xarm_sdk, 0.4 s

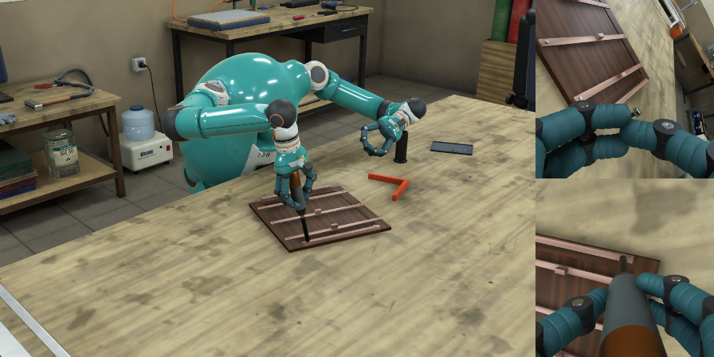R 587 -347 153, 7 20 -98, -15 -97 -21, 20, tips 0 -19 145, 12 17 146, -12 19 146. L 455 91 132, -13 -92 -36, -66 -19 73, 0, tips 0 5 129, 12 -4 130, -12 -4 130. Base. Camera 1507 -1330 813, -66 63 -41, 69 72 -1
right.set_servo_cartesian([586.5, -347.4, 153.2, -167.8, -1.9, -9.1])
right.set_gripper_position(135)
right.move_thumb(0.0, -19.2, 144.6)
right.move_index(11.5, 16.9, 146.0)
right.move_middle(-11.5, 19.1, 146.2)
left.set_servo_cartesian([454.6, 90.8, 131.9, 116.5, -35.5, -24.3])
left.set_gripper_position(0)
left.move_thumb(0.0, 5.5, 128.8)
left.move_index(11.5, -4.2, 129.9)
left.move_middle(-11.5, -4.1, 130.1)
base.move(0.0, 0.0, 0.0)

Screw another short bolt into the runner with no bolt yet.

right.set_servo_cartesian([582.5, -382.7, 144.0, -152.7, -1.7, -9.5])
right.set_gripper_position(33)
right.move_thumb(0.0, -1.6, 137.5)
right.move_index(11.5, 3.4, 141.0)
right.move_middle(-11.5, 3.6, 141.2)
left.set_servo_cartesian([454.9, 90.5, 131.6, 116.6, -35.4, -24.4])
left.move_thumb(0.0, 4.5, 128.3)
left.move_index(11.5, -3.2, 129.3)
left.move_middle(-11.5, -3.4, 129.5)
base.move(-0.1, 0.1, 0.0)
